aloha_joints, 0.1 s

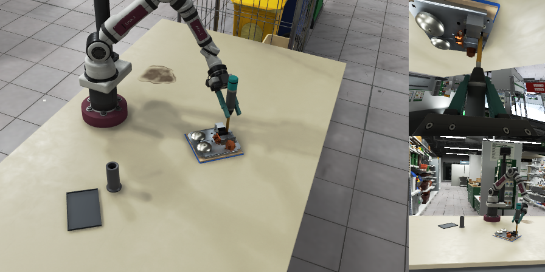R joints -30 42 108 -101 61 127, 483 62 888, 61 -55 -57, 68 74 1, 33. Camera 786 -1160 1820, -24 73 -64, 93 36 7
[-0.531, 0.727, 1.887, -1.761, 1.059, 2.209, 0.41]

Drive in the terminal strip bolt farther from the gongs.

[-0.531, 0.726, 1.889, -1.763, 1.058, 2.214, 0.00]
